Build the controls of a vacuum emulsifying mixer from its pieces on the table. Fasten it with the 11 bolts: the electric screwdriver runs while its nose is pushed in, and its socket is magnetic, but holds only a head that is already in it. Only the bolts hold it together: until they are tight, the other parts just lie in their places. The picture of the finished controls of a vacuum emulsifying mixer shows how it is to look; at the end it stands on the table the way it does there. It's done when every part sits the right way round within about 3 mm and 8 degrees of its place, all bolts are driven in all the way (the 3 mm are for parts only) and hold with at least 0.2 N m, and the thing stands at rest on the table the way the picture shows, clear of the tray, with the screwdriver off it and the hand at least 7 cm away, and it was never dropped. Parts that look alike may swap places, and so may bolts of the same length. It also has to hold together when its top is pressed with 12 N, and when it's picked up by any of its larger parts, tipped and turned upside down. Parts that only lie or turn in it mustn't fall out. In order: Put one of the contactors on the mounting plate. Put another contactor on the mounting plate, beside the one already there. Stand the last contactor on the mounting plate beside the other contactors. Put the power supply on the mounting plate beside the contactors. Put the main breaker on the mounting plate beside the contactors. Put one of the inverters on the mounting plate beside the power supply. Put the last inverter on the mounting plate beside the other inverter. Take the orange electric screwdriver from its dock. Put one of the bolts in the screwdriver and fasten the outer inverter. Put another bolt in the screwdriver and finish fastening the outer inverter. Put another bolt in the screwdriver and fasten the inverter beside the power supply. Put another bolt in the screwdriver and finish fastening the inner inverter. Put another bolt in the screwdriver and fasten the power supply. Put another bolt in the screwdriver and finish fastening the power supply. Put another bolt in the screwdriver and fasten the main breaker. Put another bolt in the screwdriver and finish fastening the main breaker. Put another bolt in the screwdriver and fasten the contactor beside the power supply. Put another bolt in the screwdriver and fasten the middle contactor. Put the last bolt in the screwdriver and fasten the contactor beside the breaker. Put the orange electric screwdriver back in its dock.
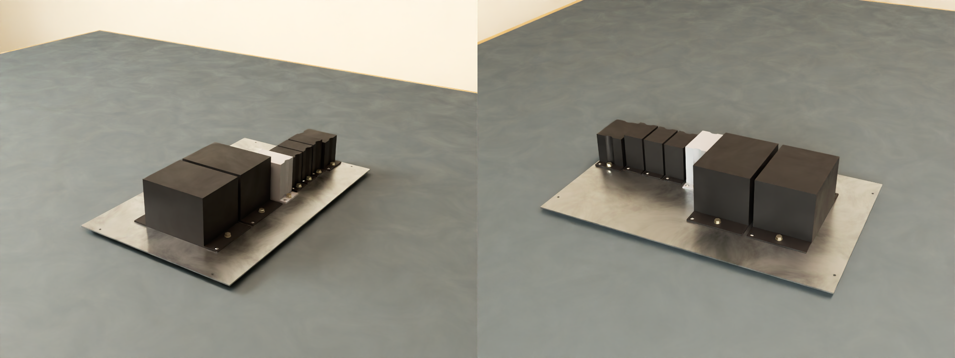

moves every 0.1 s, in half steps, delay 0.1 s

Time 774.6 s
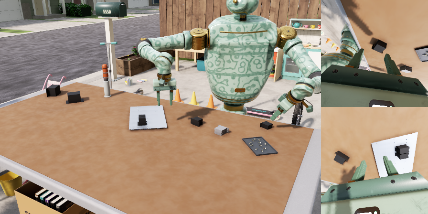C522 R502633597500600501400500492050e474571663 L635647585468582548425510434060e696612616

L482516496495520515500
L493508497497508507500
hold
hold
hold
L500498500500500500500
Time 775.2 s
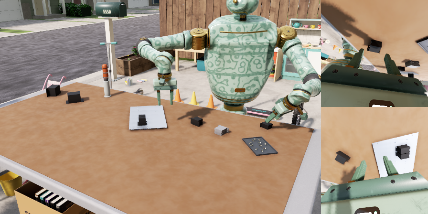C522 R502633598500600500400500492050e474571664 L631650584466580550417500444060e691614616

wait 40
L501500503
L497510505493500497500
L493520510488502492500
L488532516486502491500
L485540522486500491500
